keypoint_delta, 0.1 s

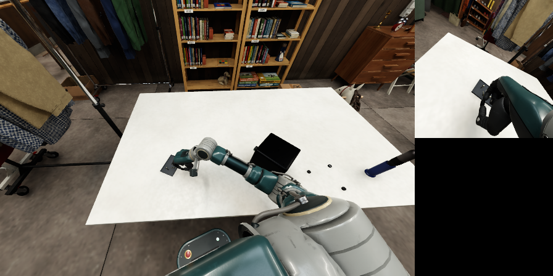R -125 639 300, -9 99 -6, -96 -7 27, 5, tips 17 31 106, 18 59 108, 6 44 70, -10 41 62, -22 39 56. Base. Head -22 52. Camera 713, 0 79 61, 100 0 0

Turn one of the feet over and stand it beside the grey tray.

R518511534484493467493494466t500500500i501497499m500500500r500500500l500500500 B500500500 E500500
